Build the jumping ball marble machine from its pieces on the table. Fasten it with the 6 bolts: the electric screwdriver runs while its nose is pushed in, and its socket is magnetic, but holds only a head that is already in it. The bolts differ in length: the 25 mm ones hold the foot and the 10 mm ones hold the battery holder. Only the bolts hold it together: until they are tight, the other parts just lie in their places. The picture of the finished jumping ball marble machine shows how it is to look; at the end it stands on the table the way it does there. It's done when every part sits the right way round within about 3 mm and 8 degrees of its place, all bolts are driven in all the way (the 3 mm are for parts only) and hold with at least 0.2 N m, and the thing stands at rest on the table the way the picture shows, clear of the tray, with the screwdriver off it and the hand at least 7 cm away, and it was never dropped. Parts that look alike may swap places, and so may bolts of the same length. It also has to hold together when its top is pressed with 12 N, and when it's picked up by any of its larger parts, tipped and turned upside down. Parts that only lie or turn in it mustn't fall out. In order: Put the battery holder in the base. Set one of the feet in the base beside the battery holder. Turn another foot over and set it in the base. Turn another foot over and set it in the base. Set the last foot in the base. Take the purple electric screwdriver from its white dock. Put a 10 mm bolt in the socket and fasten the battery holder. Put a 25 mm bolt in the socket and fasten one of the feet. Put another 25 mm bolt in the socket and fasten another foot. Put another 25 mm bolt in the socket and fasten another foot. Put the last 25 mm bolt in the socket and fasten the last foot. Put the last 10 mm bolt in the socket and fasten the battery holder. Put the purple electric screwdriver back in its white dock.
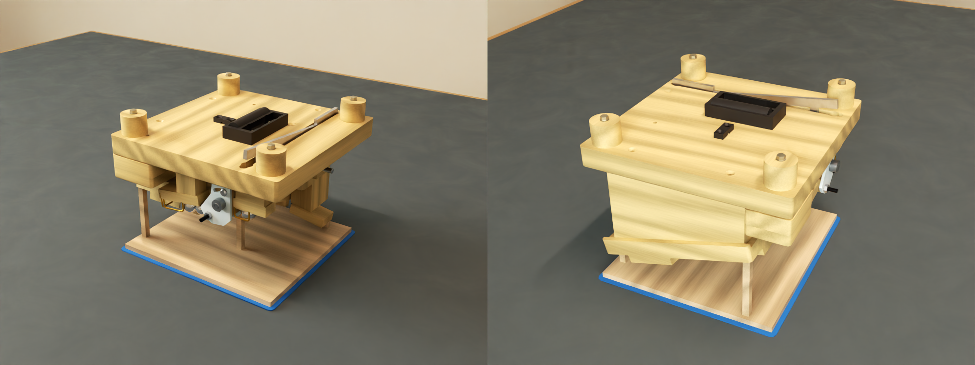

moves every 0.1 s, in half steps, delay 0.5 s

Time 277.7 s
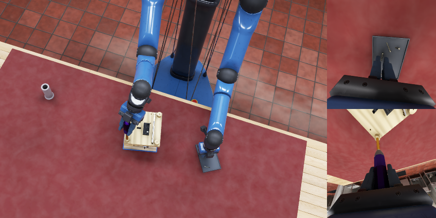C565 R487846377473586457584499446033e509837470 L585910372501600497599500511011e606846450

hold
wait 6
R500506500 L500502500
R500498500 L500506500
R500486500 L500512500
R500474500 L500516500500498500500
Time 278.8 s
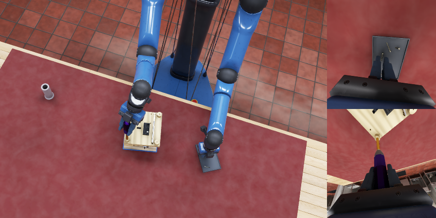C565 R487846377473586457584499446033e509837470 L585910372501600497599500511011e606846450

R500464500 L501514502
R501468502 L501508502
R502482503 L501504502500498500500
R501492502
hold
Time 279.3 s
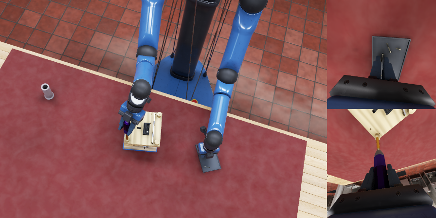C565 R487844377473587458584499446033e509836469 L585912372501600498599499511011e606846450

L500502500500500500489
hold
hold
hold
hold
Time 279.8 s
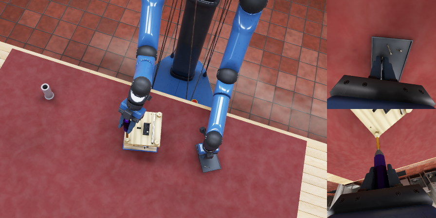C565 R487839377474587458584499446033e509834467 L585914372501600498599499513011e605846450

hold
hold
hold
hold
hold
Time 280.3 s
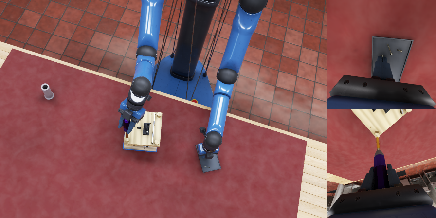C565 R487839377474587458584499446033e509834467 L585914372501600498599500513002e605846450

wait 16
L503500501
L503496501
L501492502
L499486503
L498484504
L496482505501498502500
L493482508504492507500
L493484511509486516500
L489486513513476527500
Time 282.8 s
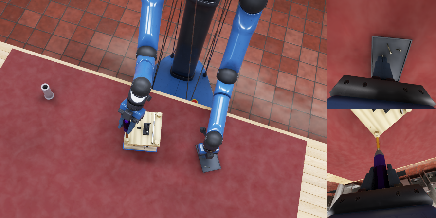C565 R487839377474587458584499446033e509834467 L586913372501600498599499513002e606846450

L485484513517466534500
L483484514519462537500
L480482514520462539500
L478484515520460539500
R501496502 L480484514521460541500
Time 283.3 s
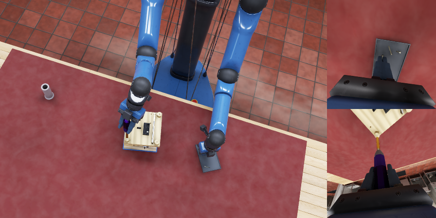C565 R487839377474587458584499446033e509834467 L584909374492600502597507521002e607847451

R510492501500494500500 L482484513521460541500
R523488500500486500500 L481484511520460539500
R548488500500476500500 L481484511520462539500
R572492500500468500500 L483482510519462540500
R591496501500462500500 L484484509519460540500
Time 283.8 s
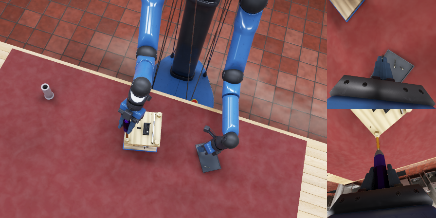C565 R487839377474587458584499446033e509834467 L578904378455589510575531559002e613847451

R602500501500458500500 L483484507521460541500
R607504501500456500500 L483482507521460541500
R608506500500456500500 L484482505520460539500
R608506500500456500500 L483482503519460540500
R608508502499456498500 L483482503519460540500
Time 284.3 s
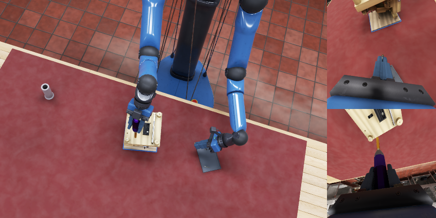C565 R500837377483587453594499465033e512835467 L573900380423564501532538587002e618851458

R609510504499458498500 L485484502519462537500
R604512504500458500500 L486484499518464536500
R598514501500460500500 L486486499514470529500
R586516501500466500500 L486488499509480520500
R567516500499476498500 L486490496504490511500
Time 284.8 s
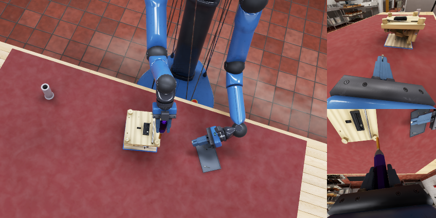C565 R530839376503587451600500507033e521836469 L568895381408532477484522596002e619857471

R549514501499486498500 L487492498
R531512501500494500500 L488494500
R517508502 L492496498500500500500
L495496499
L497498499
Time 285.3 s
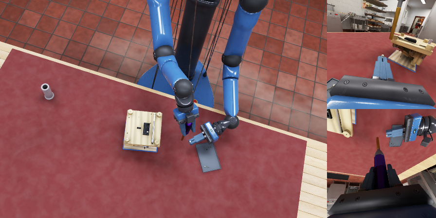C565 R557844377521587455591500542033e529835469 L564891381411513455455501589002e618860483

hold
hold
hold
hold
hold
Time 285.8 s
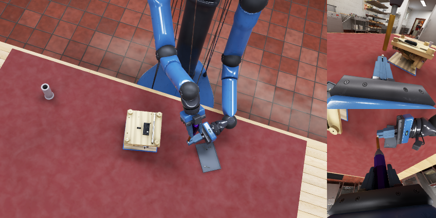C565 R563847377523587456589500546033e532835470 L561890380412512455454500589002e617860483

hold
R501498502
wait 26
R500504500
R503510501
R503512501
R503508501
R501504502
hold
hold
hold
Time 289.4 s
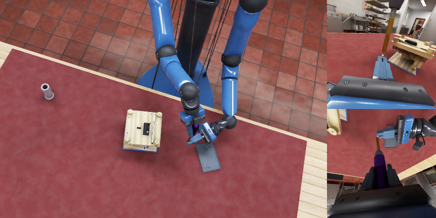C565 R563848377523587456589499546033e532836470 L561891380412512455454500589002e617860483

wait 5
R500498500
hold
R501500502
hold
R499500503
R497498502
R497498499 L498498501
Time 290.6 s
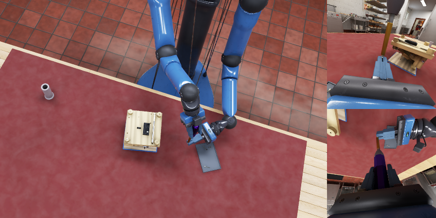C565 R564850377523587456589500546033e532836471 L561890380412512455454500589002e617860483

R499500498500504500500
R497500499500520500500
R498500501498532501500
R498498501498536501500
R496498500500538500500 L501496502
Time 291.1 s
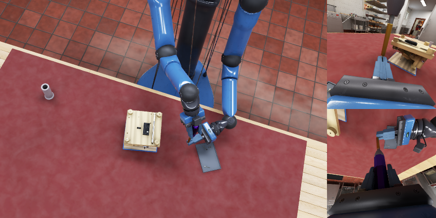C565 R564850377523587456589499546033e532836471 L561891380412512455454500589002e617860483

R496498500499538498500
R496500500500538500500
R496498500500538500500
R496498500499538498500
R497498502500538500500
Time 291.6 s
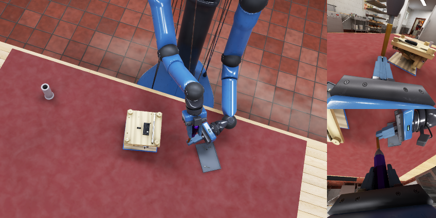C565 R563851376511587452597500522033e534837472 L561890380412512455454500589002e617860483

R497498502500538500500
R497498502499538498500
R497498502499538498500
R497498502499538498500
R498500504499532498500
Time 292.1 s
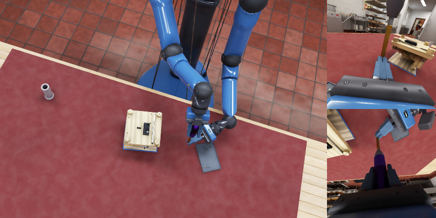C565 R561851376493587451599500485033e538835472 L561890380412512455454500589001e617860483

R499498503499518498500
hold
hold
hold
hold
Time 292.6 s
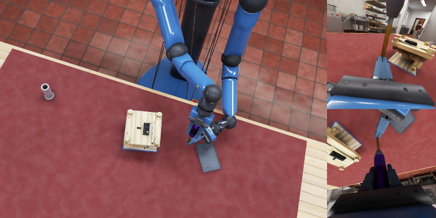C565 R560851377476587456587500451033e543831470 L561890380412512455454500589001e617860483

hold
hold
hold
hold
hold
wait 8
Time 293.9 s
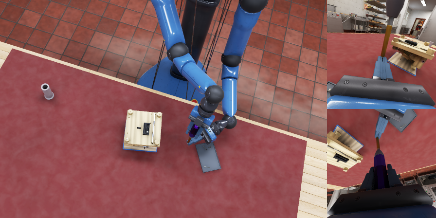C565 R560851377473587458585500447033e544830469 L561890380412512455454500589001e617860483

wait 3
L500500500500500500514
L500500500500500500511
hold
hold
R495496499 L501498502
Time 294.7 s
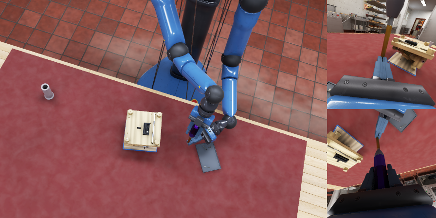C565 R560851377473587458585500447033e544830469 L561890380412512455454500589002e617860483

R489492497 L505498504
R476484495500498500500 L514498504
R461474493500496500500 L522498501
R447466492500492500500 L527502494500502496500
R434460494500488500500 L529508483500504488500
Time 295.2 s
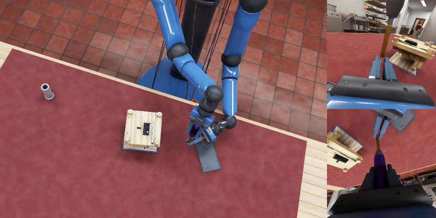C565 R560851377474587457585499447033e544830469 L561890380412512455454500589013e617860483

R427458498500484500500 L530512476504508475500
R423456498500482500500 L528518472506514455500
R423456498498482501500 L527522471508520438500
R426460499498482501500 L529524470510524425500
R434474501501486502500 L530524469511524420500
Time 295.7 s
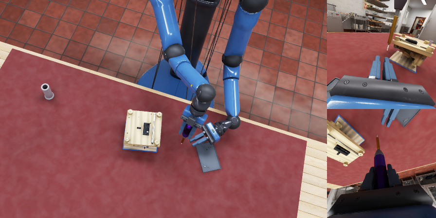C565 R550845375477587456587499451033e540830467 L567891379412514456455501589013e618860483

R447492501501492502500 L533524469510524418500
R468506500500496500500 L535524468510526418503
R487512501 L538520466510526418500
R499512503 L539518468510524418497
L538520469510524421500
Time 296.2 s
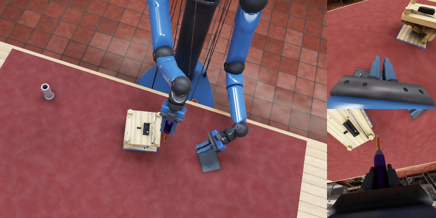C565 R529834374484587452594499466033e528831465 L575897371426562473476514596013e619856469

R501500502 L530520471508522433500
L524520477506516450500
L518522483504510467500
R501498502 L508522491501506486500
L502518496
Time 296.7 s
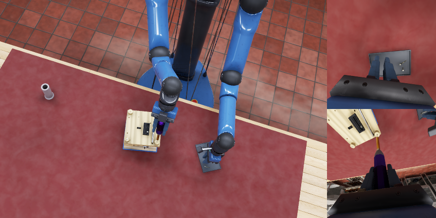C565 R523837374485587453595499469033e523833466 L586903362488599492510509599016e609844447

R501498502 L502512499500500500500
L500504500500500500503
L498502501500500500503
L498500501500500500503
L500498500500500500503
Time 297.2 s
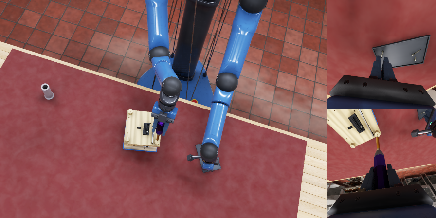C565 R523837374485587453595499469033e523833466 L591909356521598496522499597009e600831433

L501498502500500500497
hold
hold
hold
hold
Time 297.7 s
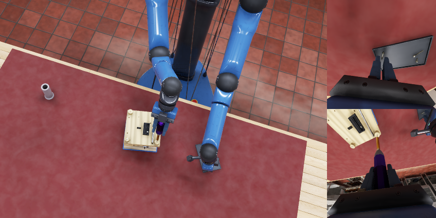C565 R523837374485587453595499469033e523833466 L590910356521598496522499597012e599829432

hold
hold
hold
hold
hold
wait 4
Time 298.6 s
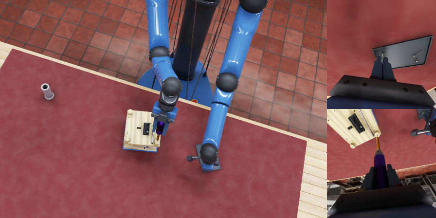C565 R523837374485587452595499469033e523833466 L591910356521598496522499597007e599829432

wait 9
R501498502
R502502499
R502506499
R500504500
hold
R501500502
R501500502
R499500503
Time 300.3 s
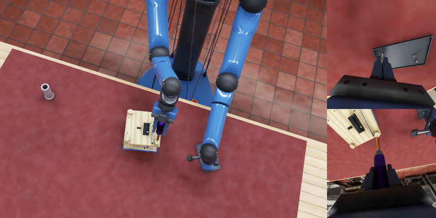C565 R523838374485587452595499469033e523833466 L591910356521598496522499597007e599829432

R499500503
R501504502
R501506502
R499508503
R499508503
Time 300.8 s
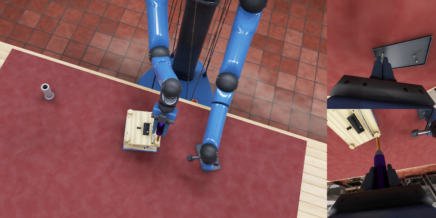C565 R523839374485587452595499469033e523834467 L591910356521598496522499597007e599829432

R501508502
R501508502
R501508502
R499506503
hold
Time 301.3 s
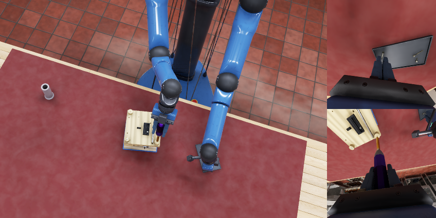C565 R523841374485587453595499469033e523834468 L591910356521598496522499597007e599829432

R500498500
hold
hold
hold
hold
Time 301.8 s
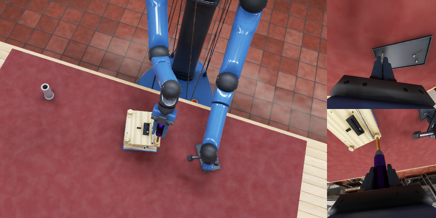C565 R523843374485587452595499469033e523835469 L591910356521598496522499597007e599829432

hold
hold
hold
hold
hold
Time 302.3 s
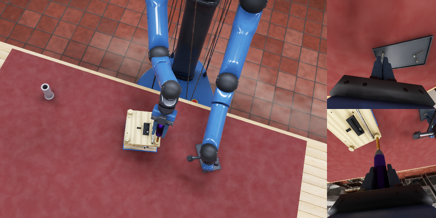C565 R523843374485587453595499469033e523835468 L591910356521598496522499597007e599829432

hold
hold
hold
hold
hold
hold
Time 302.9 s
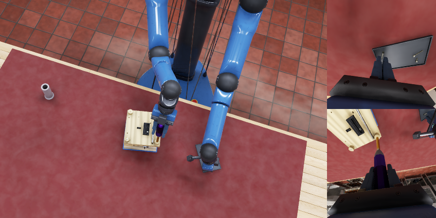C565 R523843374485587453595499469033e523835468 L591910356521598496522499597007e599829432

hold
R501502502
R501508502
R499512503
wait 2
R497510499
R499512498
hold
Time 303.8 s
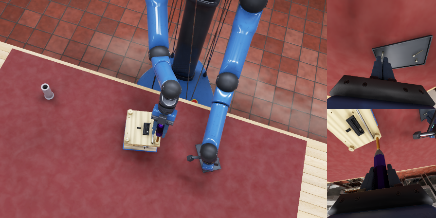C565 R523843374485587452595499469033e523835469 L591910356521598496522499597007e599829432

hold
R500512500
hold
hold
hold
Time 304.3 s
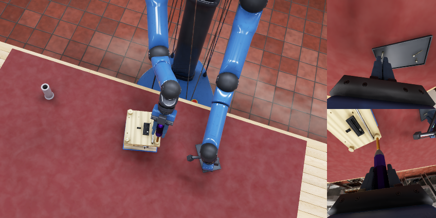C565 R523844374485587452595499469033e523836469 L591910356521598496522499597007e599829432

hold
R500512500
hold
hold
hold
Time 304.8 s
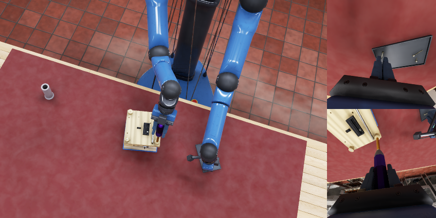C565 R523844374485587452595499469033e523836469 L591910356521598496522499597007e599829432

hold
hold
hold
hold
R498512501
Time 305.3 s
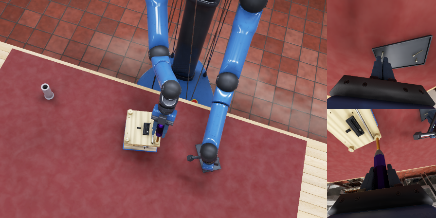C565 R523844374485586452595499469033e523836469 L591910356521598496522499597007e599829432

hold
R498512501
hold
hold
R498514501
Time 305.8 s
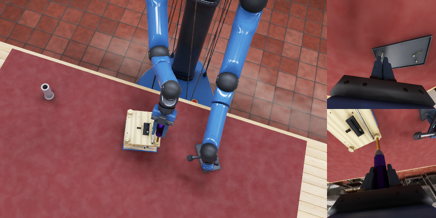C565 R523844374485587452595499469033e523836469 L591910356521598496522499597007e599829432

hold
hold
hold
R500512500
hold
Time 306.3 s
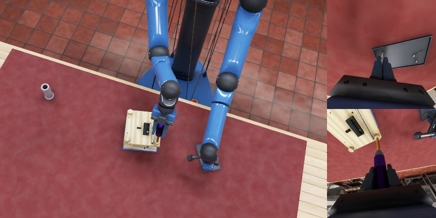C565 R523845374485586452595499469033e523836469 L591910356521598496522499597007e599829432

hold
R498514501
hold
hold
hold
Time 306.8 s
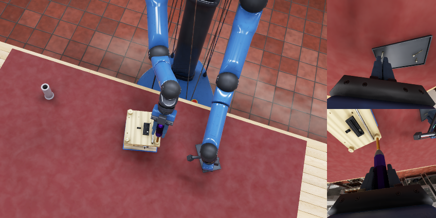C565 R523845374485586452595499469033e523836470 L591910356521598496522499597007e599829432

hold
hold
hold
R500514500
hold
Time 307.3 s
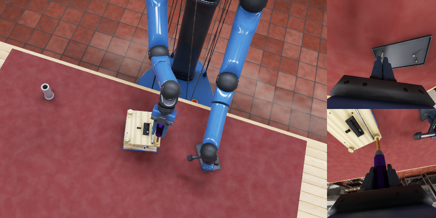C565 R523845374485586452595499469033e523837470 L591909356521598496522499597007e599829432

hold
hold
hold
hold
hold
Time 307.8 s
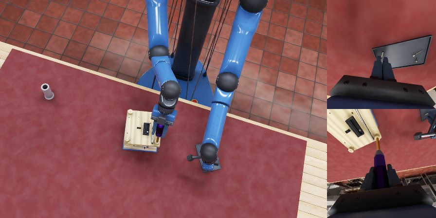C565 R523845374485586452595499469033e523837470 L591909356521598496522499597007e599829432

hold
R498514501
hold
hold
hold
